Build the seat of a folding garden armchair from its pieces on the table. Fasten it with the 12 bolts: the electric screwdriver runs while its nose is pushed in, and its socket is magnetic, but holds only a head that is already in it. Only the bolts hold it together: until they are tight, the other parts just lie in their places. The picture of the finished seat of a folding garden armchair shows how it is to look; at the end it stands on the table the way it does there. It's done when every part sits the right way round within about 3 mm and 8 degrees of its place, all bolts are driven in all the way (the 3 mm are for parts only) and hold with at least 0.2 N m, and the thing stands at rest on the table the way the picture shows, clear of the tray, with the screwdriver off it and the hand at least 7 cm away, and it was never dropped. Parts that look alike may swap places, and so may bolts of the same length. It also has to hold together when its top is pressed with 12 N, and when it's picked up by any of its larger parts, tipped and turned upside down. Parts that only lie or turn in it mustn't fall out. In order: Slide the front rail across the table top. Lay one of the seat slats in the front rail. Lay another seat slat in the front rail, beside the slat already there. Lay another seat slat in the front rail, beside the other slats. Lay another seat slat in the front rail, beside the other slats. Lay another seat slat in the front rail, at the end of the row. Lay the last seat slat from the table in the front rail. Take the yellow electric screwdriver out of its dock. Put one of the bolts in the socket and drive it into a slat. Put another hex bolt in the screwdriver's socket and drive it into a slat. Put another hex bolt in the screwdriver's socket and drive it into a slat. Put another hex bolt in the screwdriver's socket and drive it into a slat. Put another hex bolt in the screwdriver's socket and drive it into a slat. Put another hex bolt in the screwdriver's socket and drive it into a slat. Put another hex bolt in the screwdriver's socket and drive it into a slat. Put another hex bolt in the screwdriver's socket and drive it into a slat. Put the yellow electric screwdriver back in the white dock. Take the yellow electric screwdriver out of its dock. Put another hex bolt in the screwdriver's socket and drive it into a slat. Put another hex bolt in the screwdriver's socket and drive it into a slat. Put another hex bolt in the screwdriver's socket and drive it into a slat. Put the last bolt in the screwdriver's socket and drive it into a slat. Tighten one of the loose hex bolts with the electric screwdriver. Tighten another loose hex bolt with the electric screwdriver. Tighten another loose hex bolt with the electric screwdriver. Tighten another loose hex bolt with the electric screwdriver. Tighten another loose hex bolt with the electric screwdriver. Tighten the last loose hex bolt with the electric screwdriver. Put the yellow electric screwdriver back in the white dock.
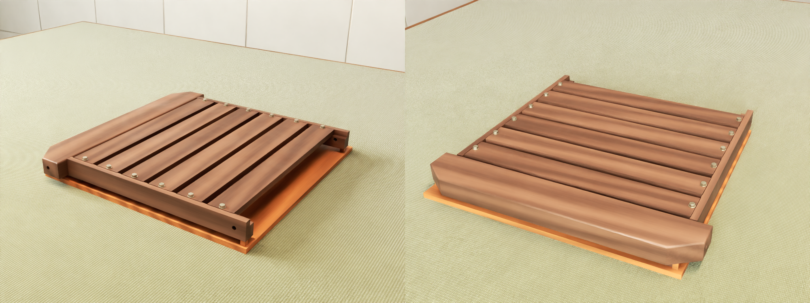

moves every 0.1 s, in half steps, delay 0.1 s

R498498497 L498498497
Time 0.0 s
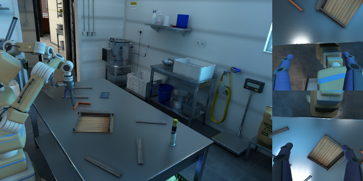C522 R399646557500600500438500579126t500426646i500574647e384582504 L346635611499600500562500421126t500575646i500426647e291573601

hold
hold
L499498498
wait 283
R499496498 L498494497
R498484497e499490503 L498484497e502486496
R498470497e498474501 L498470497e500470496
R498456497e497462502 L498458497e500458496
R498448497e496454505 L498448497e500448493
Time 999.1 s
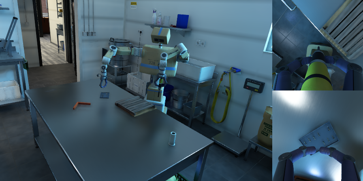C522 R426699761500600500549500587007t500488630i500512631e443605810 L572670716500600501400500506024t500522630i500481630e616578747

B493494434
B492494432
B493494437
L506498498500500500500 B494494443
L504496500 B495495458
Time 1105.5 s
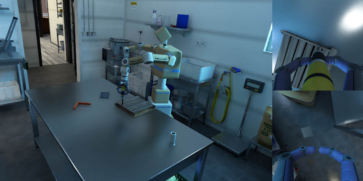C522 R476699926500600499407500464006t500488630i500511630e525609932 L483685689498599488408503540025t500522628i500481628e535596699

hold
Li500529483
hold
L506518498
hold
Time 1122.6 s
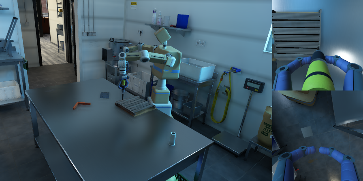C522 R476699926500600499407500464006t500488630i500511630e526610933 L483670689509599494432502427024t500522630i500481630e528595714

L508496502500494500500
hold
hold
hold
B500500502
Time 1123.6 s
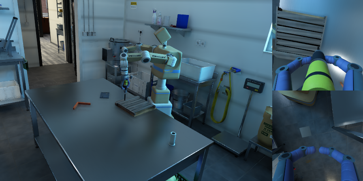C522 R471699922500600499408500460006t500488630i500511630e521610931 L488670686511599495442502419024t500522630i500481630e531597714

B499493548
B499492556
B499491562
B499491567
B499490574
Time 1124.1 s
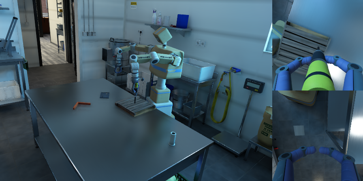C522 R451699900501600499418500442006t500488630i500511630e500610920 L516670672511599497460502408024t500522630i500481630e549597709

B498489578
B498488582
L508496505 B499488584
B499488585
B499488586
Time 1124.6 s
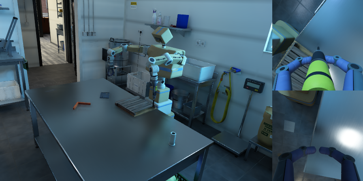C522 R431699861501600499438500421006t500488630i500511630e472610896 L558670662512599500488502401024t500522630i500481630e579596707

B498487587
B498487586
Li500529477 B499488584
B499489580
B499489578
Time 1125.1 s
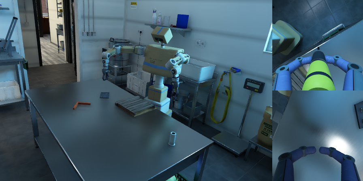C522 R422699817501600500465500406006t500488630i500511630e451610862 L604669666511599504519502402024t500522630i500481630e611596715

B499489574
B499490567
B498491562
B499492555
B499494546
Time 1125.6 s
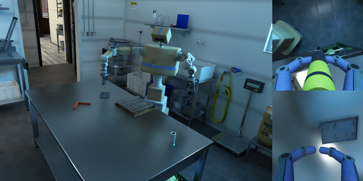C522 R426699780501600500490500401006t500488630i500511630e442610829 L639670679510599507542502409024t500522630i500481630e634596728

B499495540
B499496531
B500496523
B500497516
hold
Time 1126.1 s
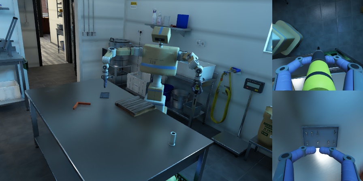C522 R430699763501600500502500400006t500488630i500511630e441610812 L655670688509599508553502415024t500522630i500481630e645596738

hold
hold
hold
Lt500481490
hold
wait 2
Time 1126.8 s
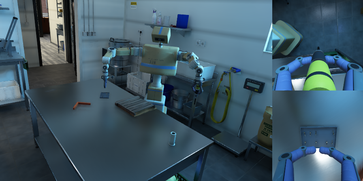C522 R431699762501600500502500400006t500488630i500511630e441610811 L656670689509599508554502416024t500522630i500481630e646596739

Lt500481489
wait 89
R499500503 L495498510
R490514504 L476498518500504504500e517486504
R479530504500502500500 L453496527502508511500e536470508
R471544507 L428494536500510514500e545462512
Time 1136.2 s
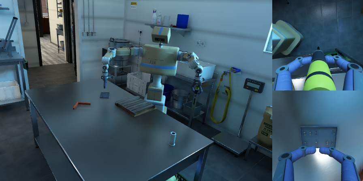C522 R430701762501600500502500400006t500488630i500511630e441611810 L654670689508599508553503415024t500522630i500481630e647595739

R468550506500502500500 L411492540499512517500e539462513
R477548505 L404496542500514519500e524472511
R488542503498502501500 L398496544502514522500
R497536502 L399494543502514522500
R499532503 L399494543500514522500
